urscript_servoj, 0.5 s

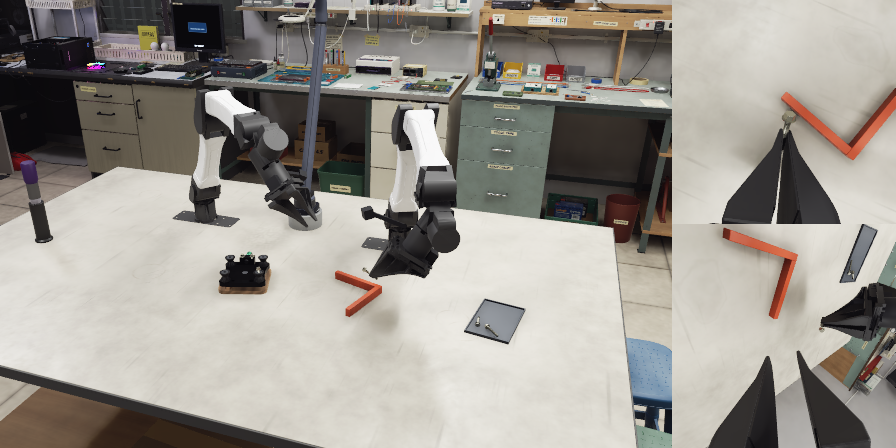R joints 51 28 68 42 78 45, 341 151 180, 25 65 -72, -27 76 59, 24. L joints -25 17 98 67 59 76, 412 329 110, 20 -48 -86, -97 -23 -10, 4. Camera 1578 656 777, -86 -30 -41, -33 94 -1
servoj([0.8873, 0.4853, 1.1855, 0.7303, 1.3536, 0.7852]) # right
rq_move(174) # right
servoj([-0.4418, 0.3036, 1.7025, 1.1615, 1.0299, 1.3312]) # left
rq_move(242) # left

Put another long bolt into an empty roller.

servoj([0.8874, 0.4887, 1.1857, 0.7270, 1.3500, 0.7828]) # right
servoj([-0.2638, 0.1414, 1.9139, 1.1339, 0.8387, 1.4062]) # left
rq_move(255) # left
